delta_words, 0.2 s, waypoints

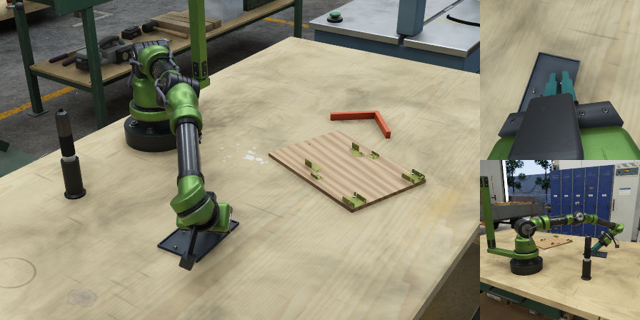R -68 722 1044, 10 69 71, 99 0 -14, 11. Camera 1503, -1 48 88, 100 2 0

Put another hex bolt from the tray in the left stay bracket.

R down 2 tipaway 0 close 11
